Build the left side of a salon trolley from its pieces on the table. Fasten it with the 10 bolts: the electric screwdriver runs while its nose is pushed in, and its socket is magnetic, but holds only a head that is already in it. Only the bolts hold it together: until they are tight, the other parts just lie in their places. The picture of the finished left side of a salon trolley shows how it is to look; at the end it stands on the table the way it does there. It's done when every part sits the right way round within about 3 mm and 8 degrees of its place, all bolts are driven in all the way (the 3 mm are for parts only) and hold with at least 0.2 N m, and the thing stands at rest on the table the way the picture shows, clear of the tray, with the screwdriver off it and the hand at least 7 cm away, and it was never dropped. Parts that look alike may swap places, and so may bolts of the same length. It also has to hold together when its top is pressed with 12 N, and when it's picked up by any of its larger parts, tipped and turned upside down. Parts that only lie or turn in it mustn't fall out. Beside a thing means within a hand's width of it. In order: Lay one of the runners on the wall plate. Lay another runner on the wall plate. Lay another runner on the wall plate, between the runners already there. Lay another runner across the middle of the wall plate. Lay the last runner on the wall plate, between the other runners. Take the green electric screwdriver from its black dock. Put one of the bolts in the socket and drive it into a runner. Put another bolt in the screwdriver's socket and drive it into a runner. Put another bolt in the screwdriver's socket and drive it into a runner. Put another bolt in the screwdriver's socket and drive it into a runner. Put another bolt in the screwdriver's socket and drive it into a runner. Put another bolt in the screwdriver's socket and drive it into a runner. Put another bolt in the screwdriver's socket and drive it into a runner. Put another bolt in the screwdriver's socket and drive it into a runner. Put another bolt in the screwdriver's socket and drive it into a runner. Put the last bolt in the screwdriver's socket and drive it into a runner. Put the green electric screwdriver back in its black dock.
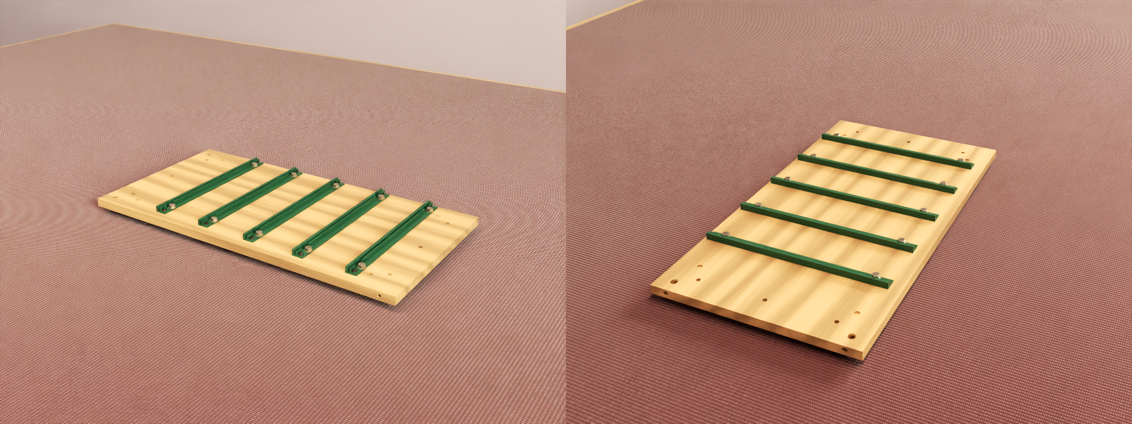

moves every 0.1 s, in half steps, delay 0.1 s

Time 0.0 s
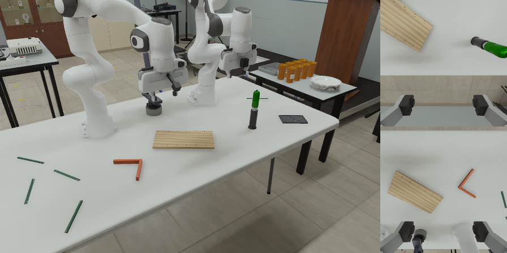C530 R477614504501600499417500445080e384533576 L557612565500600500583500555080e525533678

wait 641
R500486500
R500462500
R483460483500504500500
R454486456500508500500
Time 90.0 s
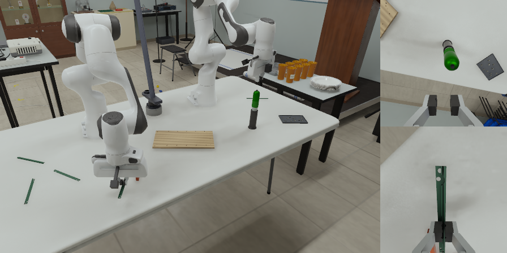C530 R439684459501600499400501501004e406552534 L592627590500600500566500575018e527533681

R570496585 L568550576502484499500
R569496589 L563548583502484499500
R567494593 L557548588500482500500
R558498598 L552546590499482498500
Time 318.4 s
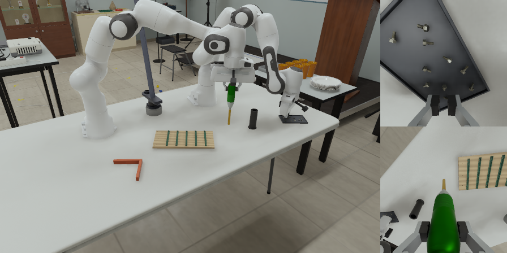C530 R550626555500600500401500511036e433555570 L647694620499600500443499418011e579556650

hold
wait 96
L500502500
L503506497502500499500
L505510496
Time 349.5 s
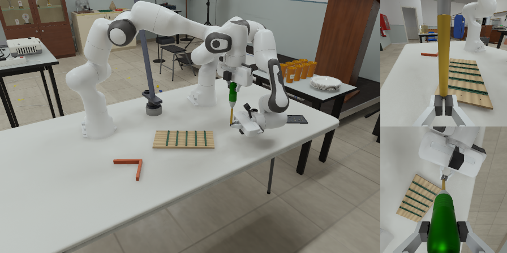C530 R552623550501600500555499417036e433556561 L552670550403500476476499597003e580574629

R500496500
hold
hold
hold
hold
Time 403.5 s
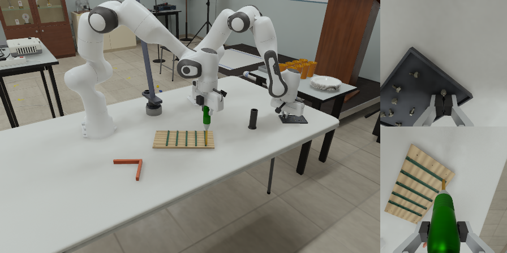C530 R522649543500600499555499417036e417545562 L645697623500600501432499574002e574559640

L500500500500500500508
hold
hold
R498510501
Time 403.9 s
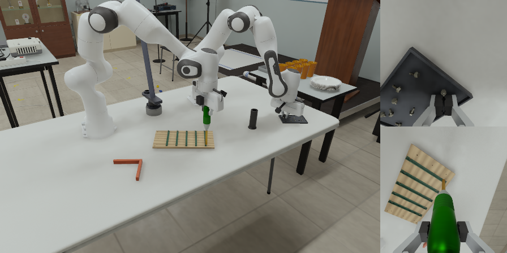C530 R522650543500600499555499417036e417545562 L645697623500600501432499574002e574559640

hold
hold
hold
hold
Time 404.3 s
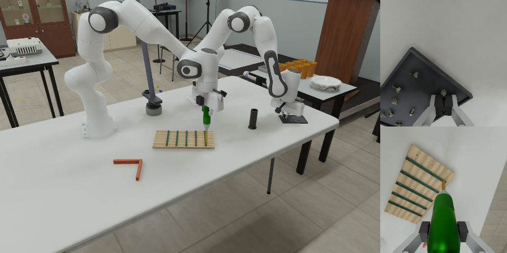C530 R522650543500600499555499417036e417545562 L645697623500600501432499574002e574559640

hold
hold
R498510501
hold
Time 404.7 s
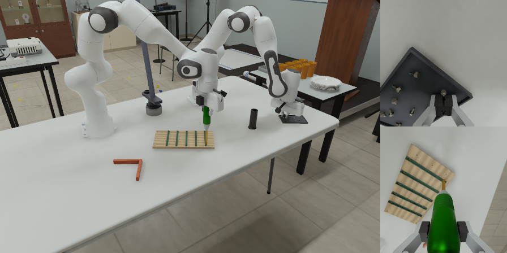C530 R522650543500600499555499417036e417545562 L645697623500600501432499574002e574559640

hold
hold
hold
hold
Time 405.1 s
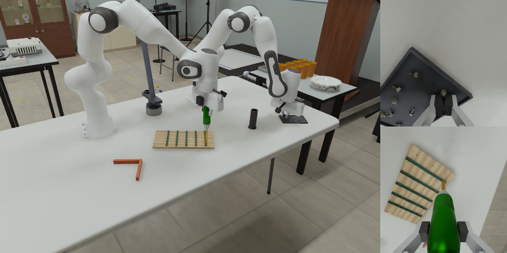C530 R522650543500600499555499417036e417545562 L645697623500600501432499574002e574559640

hold
hold
hold
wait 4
Re501504486 Le492502488
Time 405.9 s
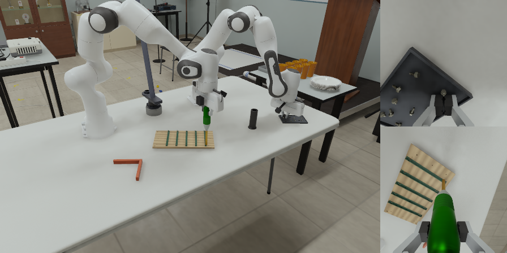C530 R522650543500600499555499417036e417545562 L645697623500600501432499574002e574559640

hold
hold
R498508501
hold
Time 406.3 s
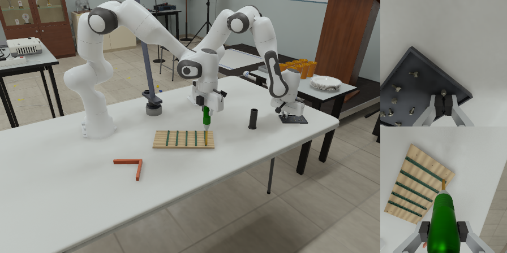C530 R522650543500600499555499417036e417545560 L645697623500600500432499574002e573559639

hold
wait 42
R498504501 L497488500
R500498500 L495468497498500501500
R510496505498500507500 L490450479497504508500
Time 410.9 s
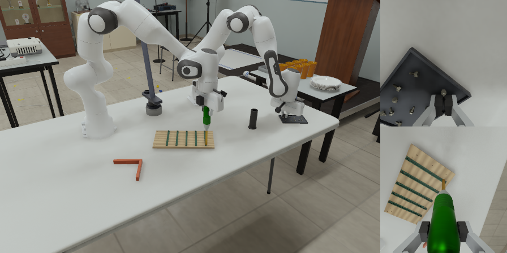C530 R522650543500600499555499417036e417545560 L644696623500600500432499574002e573558639

R530500516492500518500 L485446452496508522500
R546502526485498526500 L481454424493510532500
R550506528484498527500 L480466404489510536500
R548508528484500524500 L475480395487512537500
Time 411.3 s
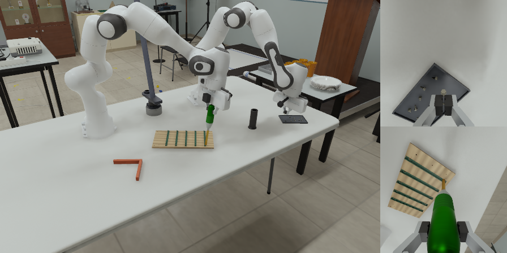C530 R528650546485598492555501417036e424550560 L641686612484599497437492577002e569554642

R548510528484500524500 L469484394486512536500
R548514528484500527500 L461486396486512536500
R546516529484500527500 L455486399485510537500
R537502524486500520500 L448488403485510537500
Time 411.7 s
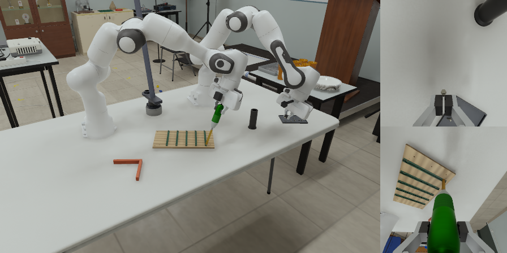C530 R537652552465592481554503416036e440564562 L634682591459591491447484583002e572558638

R523478517 L441488411483508536500
R514446504502500496500 L435486416482508537500
R509424495508498485500 L429488421482508537500
R512410490513500478500 L422488428482508537500
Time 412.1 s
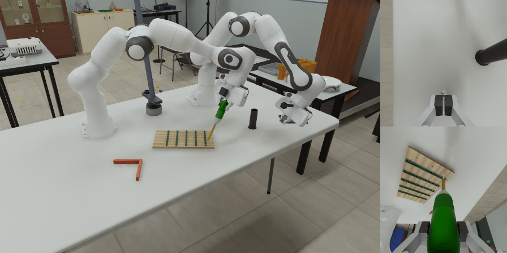C530 R541648554461589477554503416036e447572566 L623680574440579486456482588002e576565635

R519404489516500473500 L411486431480508535500
R526402488518500472500 L407486438480506535500
R529404488518500469500 L405488445480506535500
R531414489516500470500 L403490455480504535500
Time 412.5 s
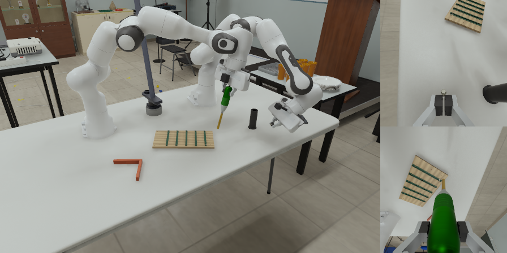C530 R546627552480597488556501417036e439562563 L603676559420557481467484593002e578569632

R529428491516500473500 L397484460479504537500
R524454495511500480500 L393482468480504535500
R516488497507500486500 L393484477480504535500
R508510501503500495500 L395486485479502534500
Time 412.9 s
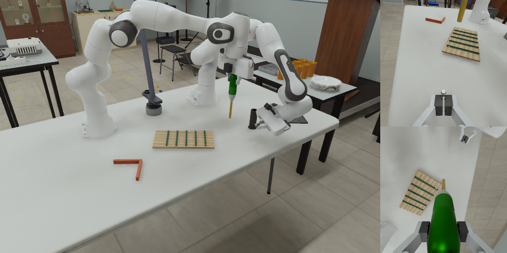C530 R551614550498600498556499417036e433557561 L582673551408533478474490596002e579571631

L394486494479502534500
L401486498481502533500
L413490501485500529500
L433494499489500520500
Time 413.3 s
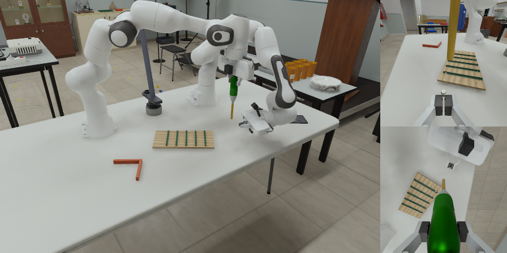C530 R552616550499600499556499417036e433557560 L561670550403508477477498597002e579572630

L449498494494500511500
L467500492
hold
hold
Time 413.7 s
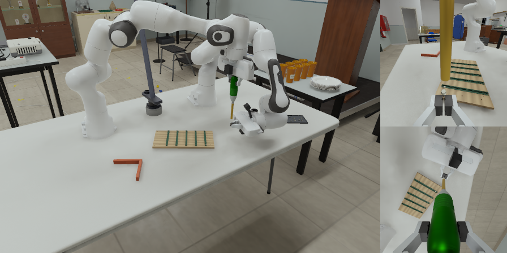C530 R552616550499600499556499417036e433557560 L552670549403500477477500597002e579574628

hold
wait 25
R502504499
R500514497
R500520497
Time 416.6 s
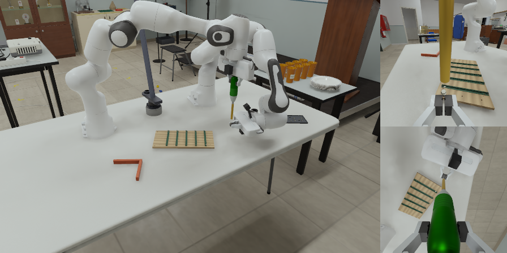C530 R552616550499600499556499417036e433557560 L552670549403500477477500597002e579573628

R500518497
R502514499
R502510499
R500508500
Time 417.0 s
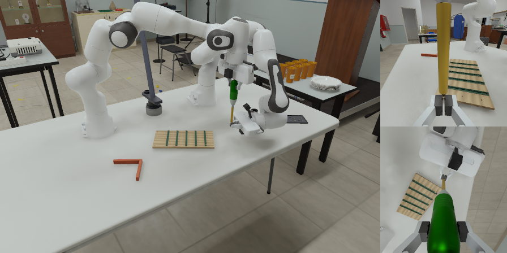C530 R552621550499600499556499417036e434557560 L552670549403500477477500597002e579573628

R498508501
R498514501
R497520500 L500496500500500500508
R499520498
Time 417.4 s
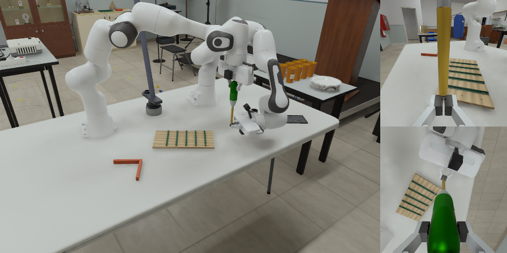C530 R552622550499600498556499417036e434557560 L552670549403500477477500597002e579574628

hold
R500502500
R501492502
R500488500
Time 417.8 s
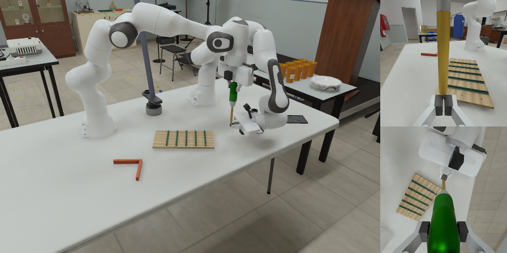C530 R552622550499600499556499417036e434558560 L552670549403500477477500597003e579574628

R499490498
R497492500
R497494500
R497500500
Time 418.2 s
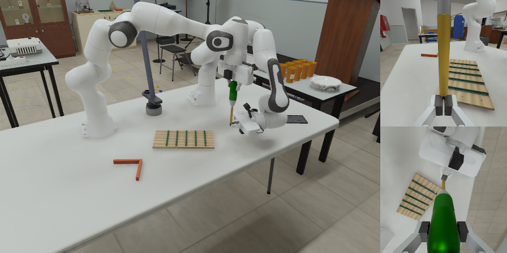C530 R552621550499600499556499417036e433557560 L552669549403500477477500597002e578573629

R499506498
R499512498 L500502500
R499516498
R497516500
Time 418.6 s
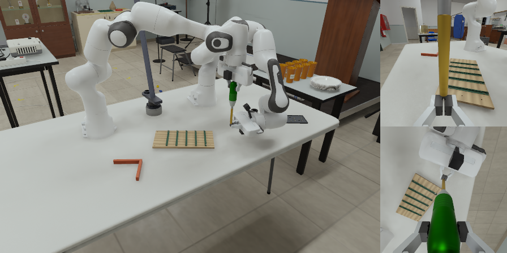C530 R552622549500600499556499417036e433557560 L552670549403501476476500597002e579573628

hold
R499502498
R500494500 L500496500
R500494500 L500496500
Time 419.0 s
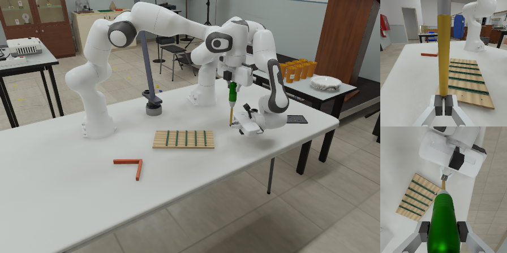C530 R551623549500600499556500417036e433557560 L552670549403500476476500597003e579574628

R500498500
hold
hold
hold
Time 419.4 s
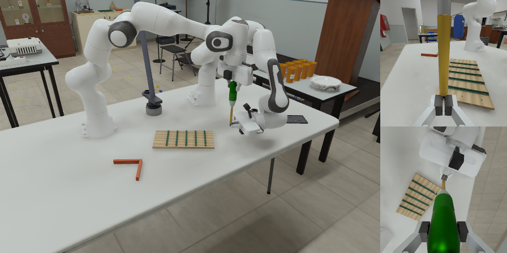C530 R552622549499600499556500417036e433557560 L552670549403500477477500597002e578573628

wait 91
L500500500500500500514
L500500500500500500506
hold
hold
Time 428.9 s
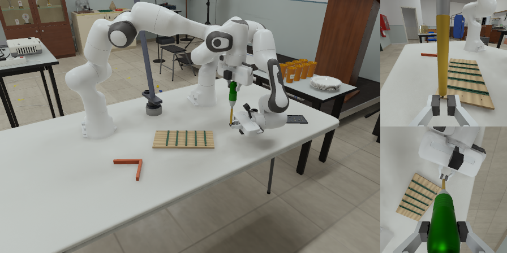C530 R551622549499600499556499417036e433557560 L552670549403500477477500597007e578573628

R500498500
R494490500 L515504505496500498500
R486478499 L536508514492500494500
R461484497 L559514513480500483500
R432508492 L571514505467502471506
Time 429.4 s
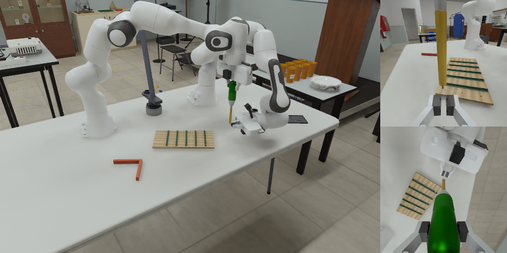C530 R550621549499600499556499417036e432556560 L555671551403502477477503597007e579574629

R413532488 L581514502457506463500
R409538486 L582512503456508459500
R410538488 L582510506456510459500
R413540488 L583506510456514459506
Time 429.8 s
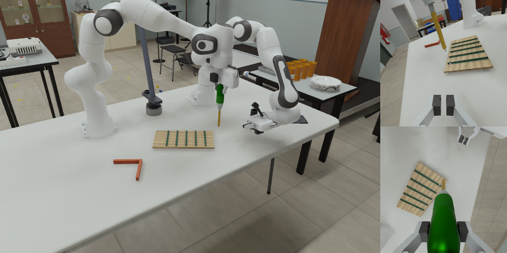C530 R534625547500600498556499417036e419545562 L571674551404518477485535592007e581573631

R417540487 L585506516456516459506
R420538484503500500500 L584506517456520459506
R433540487 L583510523459522459497
R451544492500502500500 L580514528460524460500
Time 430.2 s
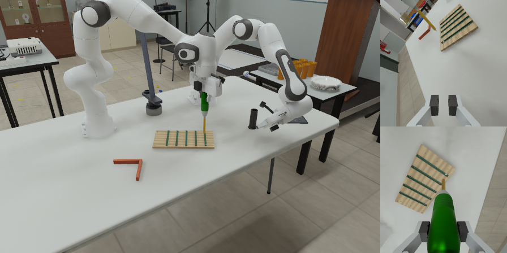C530 R517634545500600499556499417036e408539567 L588675554410539479510565575013e582572634

R472542498 L581514533463526460500
R486534496 L578512533463528460500
R495522497 L577508534464532462500
L572508541466534461500
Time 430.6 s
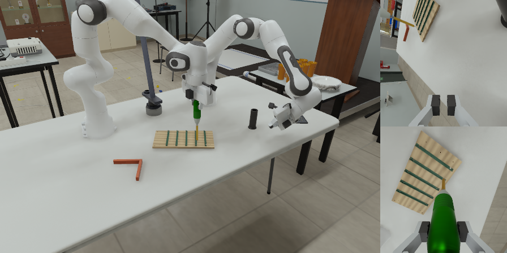C530 R510643543500600499555499417036e406539567 L605678560420557481543576549009e584570637

L568506545469536461500
L567502550470538462500
L567506553473540463500
L566508554474542464500
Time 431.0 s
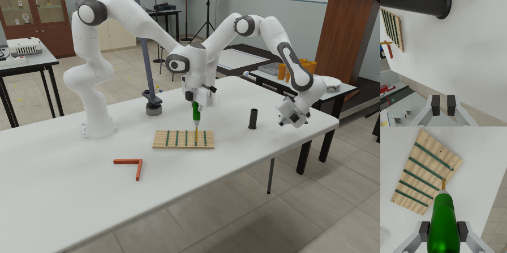C530 R509644543500600499555499417036e406539567 L620679570434573484572568515009e584567641

L561508555477544464500
L558508561480544465500
L552504563481546463500
L552504569483548465500
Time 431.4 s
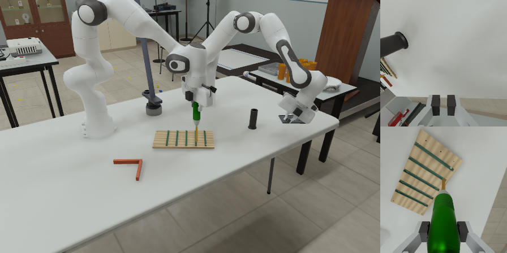C530 R509644543500600499555499417036e406539567 L634681581450586488586547478009e583564646

L552504572487550466500
L550508576490550467500
L544510576492552467500
L539510575494552468500
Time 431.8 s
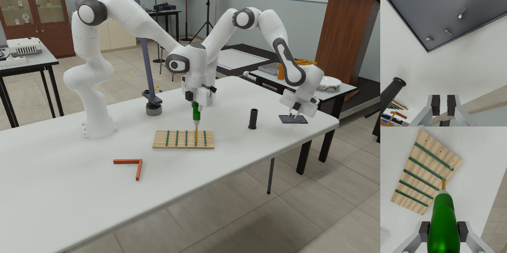C530 R509644543500600499555499417036e406539567 L645682596469595493580521443009e582559651

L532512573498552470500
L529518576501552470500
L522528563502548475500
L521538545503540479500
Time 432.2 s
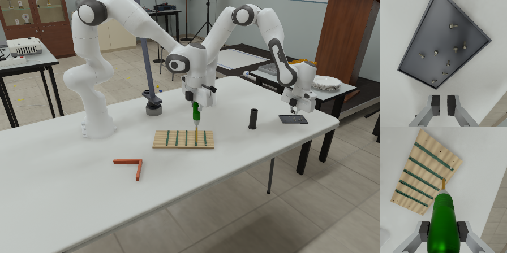C530 R509644543500600499555499417036e406539567 L652684612489599498554504416009e580556656

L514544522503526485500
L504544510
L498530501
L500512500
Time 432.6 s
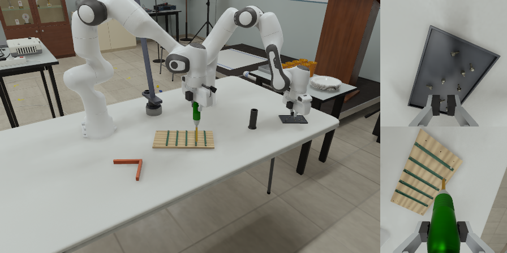C530 R509644543500600499555499417036e406539567 L655692618500600500536500407009e584559656

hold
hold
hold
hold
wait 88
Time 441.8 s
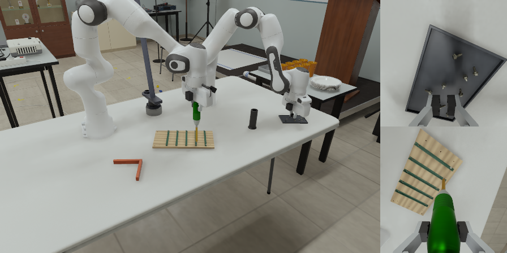C530 R509644543500600499555499417036e406539567 L655694618500600500537500407009e585560656

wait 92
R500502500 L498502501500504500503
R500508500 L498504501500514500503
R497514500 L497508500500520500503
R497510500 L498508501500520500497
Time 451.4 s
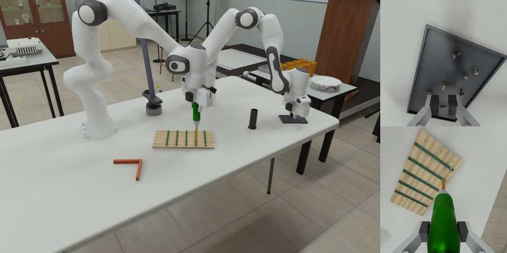C530 R509645543500600499555499417036e407539567 L655694619500600500533500405012e585560656

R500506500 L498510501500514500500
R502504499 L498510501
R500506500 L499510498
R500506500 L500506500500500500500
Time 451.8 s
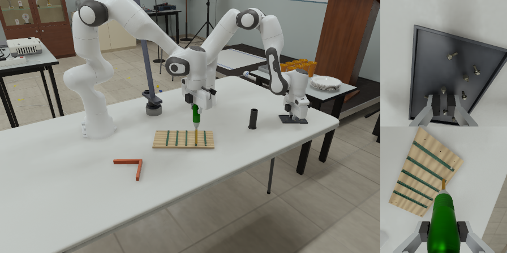C530 R509647543500600499555499417036e407539566 L654696619500600500523500403009e586561657

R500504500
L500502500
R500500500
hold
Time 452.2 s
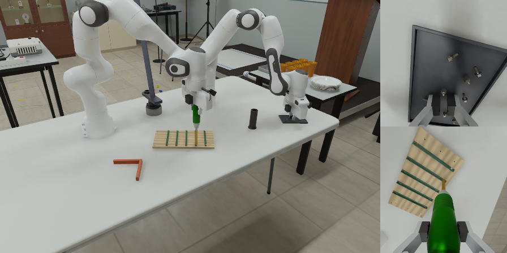C530 R509648543500600499555499417036e408540566 L655697619500600500522500403009e587562656

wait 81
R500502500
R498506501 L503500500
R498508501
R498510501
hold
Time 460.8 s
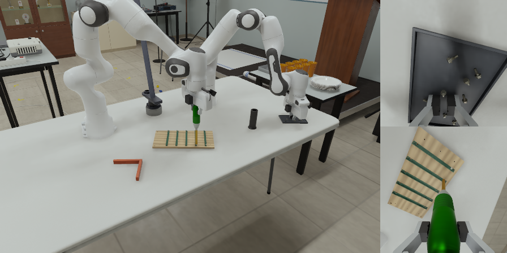C530 R509649543500600499555499417036e408540566 L655697619500600500523500403009e587562656

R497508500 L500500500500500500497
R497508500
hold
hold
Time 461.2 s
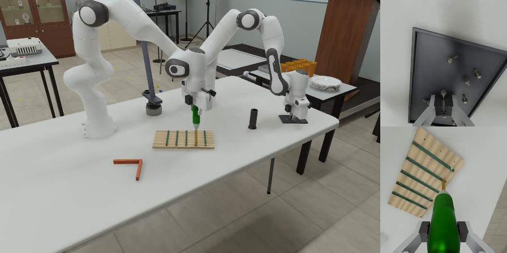C530 R509649543500600499555499417036e408540565 L655697619500600500523500403003e587562656

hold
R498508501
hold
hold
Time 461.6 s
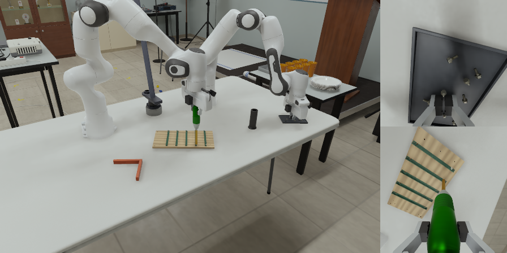C530 R509649543500600499555499417036e408540565 L655697619500600500523500403003e587562656

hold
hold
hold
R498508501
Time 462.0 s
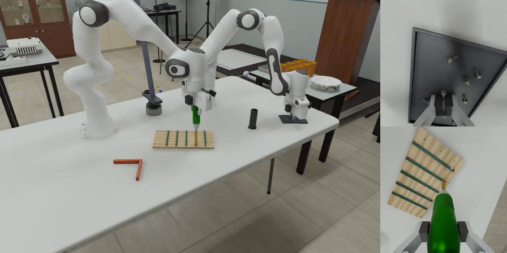C530 R509649543500600499555499417036e408540565 L655697619500600500523500403003e587562656

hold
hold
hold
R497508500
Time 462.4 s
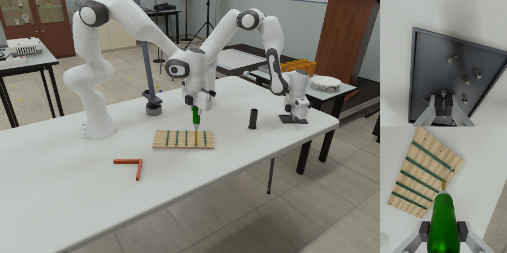C530 R509650543500600499555499417036e408540565 L655697619500600500523500403003e587562656

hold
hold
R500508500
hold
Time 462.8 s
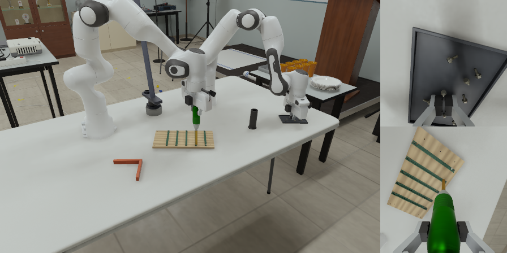C530 R509650543500600499555499417036e408540565 L655697619500600500523500403003e587562656

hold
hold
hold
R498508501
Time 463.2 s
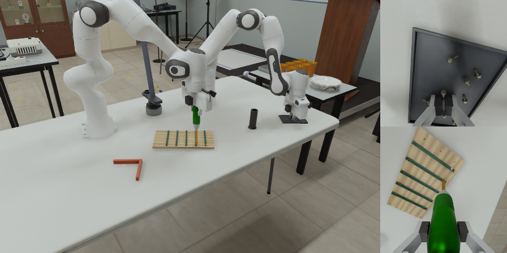C530 R509650543500600499555499417036e408540565 L655697619500600500523500403003e587562656

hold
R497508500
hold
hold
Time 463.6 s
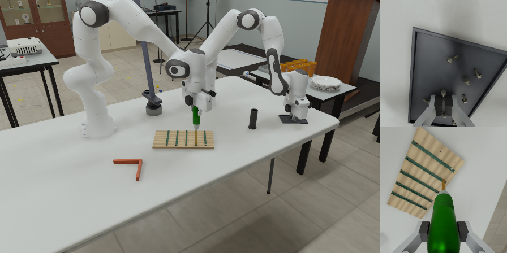C530 R509650543500600499555499417036e408540565 L655697619500600500523500403003e587562656

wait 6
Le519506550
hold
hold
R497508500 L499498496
